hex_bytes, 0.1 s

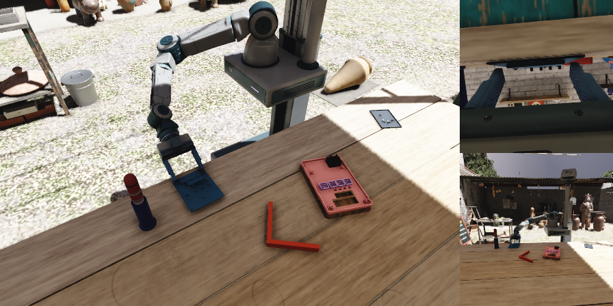R -147 666 609, 47 41 -78, 86 0 52, 83. Base. Camera 688, -1 69 72, 100 2 0

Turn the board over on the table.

8037FF8048008008003EA800800800
